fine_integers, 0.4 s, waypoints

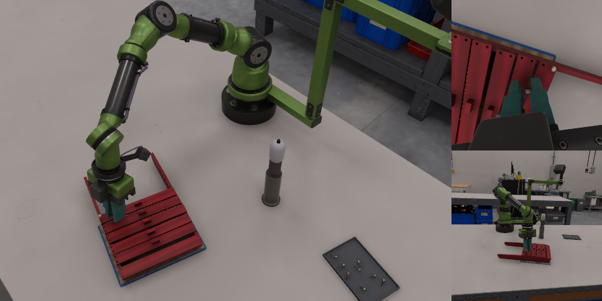R 541 117 70, 13 3 -99, 23 -97 0, 14. Camera 744 731 910, -45 -51 -73, -75 67 0
54090,11714,7001,-30936,-3681,-2070,1410

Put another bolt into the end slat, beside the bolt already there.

53638,12309,6965,-27803,-13122,-1866,1410
